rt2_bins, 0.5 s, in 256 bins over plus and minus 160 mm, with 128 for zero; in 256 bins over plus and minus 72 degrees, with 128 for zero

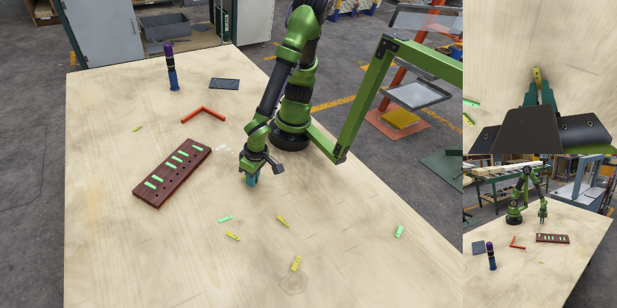R 243 149 778, 0 1 -100, -87 -49 0, 12. Camera 520 583 1430, -29 -63 -72, -91 41 1

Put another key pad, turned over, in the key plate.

0 139 118 160 146 139 166 229
